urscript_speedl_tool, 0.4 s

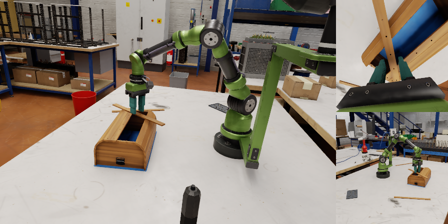R -111 358 902, 0 100 -1, -65 -1 -76, 36. Camera 493, 2 37 93, 100 -7 0

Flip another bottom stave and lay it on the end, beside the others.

speedl(in_tool([0.019, -0.004, -0.045, -0.40, 0.10, 0.82]), a=5)
rq_move(183)
